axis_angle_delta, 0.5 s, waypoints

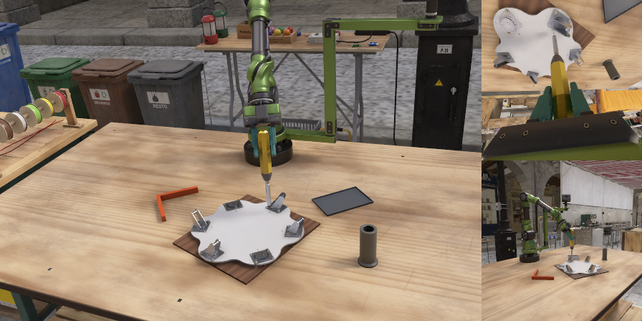R 361 138 208, 56 22 -80, -35 94 1, 34. Camera 1437 589 783, -80 -39 -45, -39 92 -10

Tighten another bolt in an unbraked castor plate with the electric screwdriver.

position: -0.5 2.4 -0.3; rotation: 0.02 -0.55 0.84 0.6; gripper: 0.0
